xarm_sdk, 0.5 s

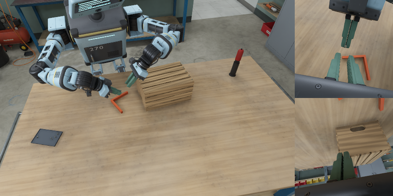R 579 10 198, -7 70 -71, -100 -9 1, 2. L 576 72 241, 6 -68 -73, -100 -9 0, 16. Base. Camera 1342 -26 931, -66 17 -73, 30 95 -4
right.set_servo_cartesian([579.5, 9.9, 198.1, 179.6, 45.0, -85.1])
right.set_gripper_position(14)
left.set_servo_cartesian([576.1, 72.3, 241.1, -179.9, -43.0, -85.0])
left.set_gripper_position(125)
base.move(0.0, 0.0, 0.0)

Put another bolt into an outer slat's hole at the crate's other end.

right.set_servo_cartesian([579.3, 9.7, 197.6, 179.8, 45.0, -84.9])
right.set_gripper_position(0)
left.set_servo_cartesian([576.5, 37.4, 225.7, -179.7, -44.8, -85.1])
